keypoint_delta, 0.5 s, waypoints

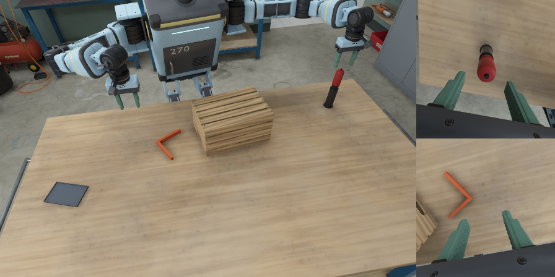R -337 664 819, 0 100 0, -99 0 -15, 52. L 587 683 1088, 0 100 0, -99 0 -14, 62. Base. Camera 931, -3 73 69, 100 4 0

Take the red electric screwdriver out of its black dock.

R500500500500500500500500500 L499517499 B500500500
